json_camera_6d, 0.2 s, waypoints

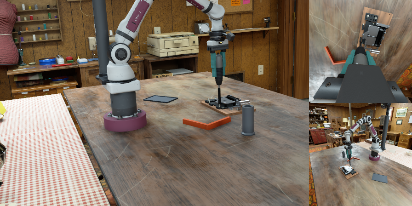R 268 -124 1556, 8 97 23, 90 -17 40, 32. Camera 450, -7 -97 -25
{"arm": {"position": [0.268, -0.124, 1.556], "rotation": [-0.422, -0.181, 0.888, 0.903, -0.165, 0.396], "gripper": 0.032}}

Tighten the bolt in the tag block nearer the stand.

{"arm": {"position": [0.268, -0.123, 1.557], "rotation": [-0.422, -0.181, 0.888, 0.904, -0.165, 0.396], "gripper": 0.000}}
